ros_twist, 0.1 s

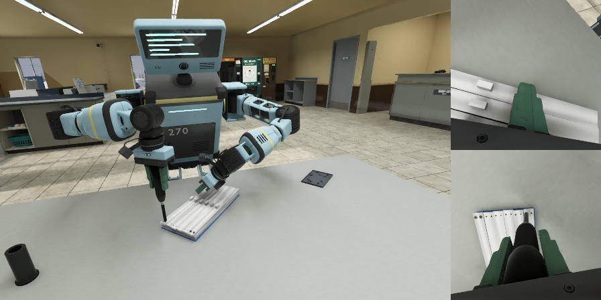R 535 -141 165, 1 1 -100, -59 -81 -1, 34. L 390 -4 45, -45 -55 -70, -77 64 -1, 0. Base. Camera 1173 -84 474, -92 23 -32, 25 97 -4

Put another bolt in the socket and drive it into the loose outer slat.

right_twist: {linear: {x: -0.008, y: 0.008, z: 0.000}, angular: {x: 0.00, y: 0.00, z: 0.00}}
right_gripper: {position: 0.000}
left_twist: {linear: {x: 0.000, y: 0.000, z: 0.000}, angular: {x: 0.00, y: 0.00, z: 0.00}}
left_gripper: {position: 0.000}
cmd_vel: {linear: {x: 0.000, y: 0.000}, angular: {z: 0.00}}
